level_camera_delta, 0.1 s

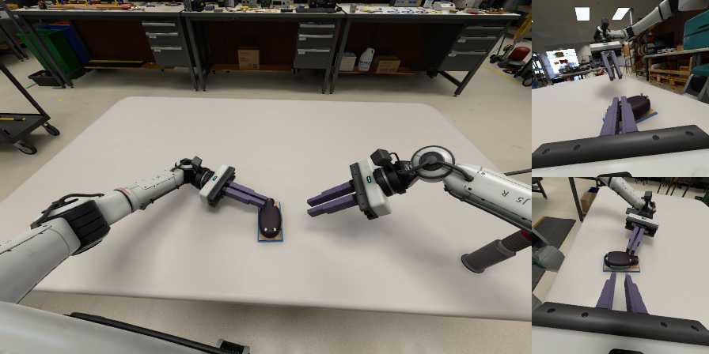R 123 436 298, -74 67 9, 12 0 99, 20. L -12 474 342, 92 10 -37, -38 0 -93, 6. Base. Head 12 47. Camera 533, 0 73 68, 100 0 0

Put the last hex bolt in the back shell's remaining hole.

L500502500500500500494 B500500500
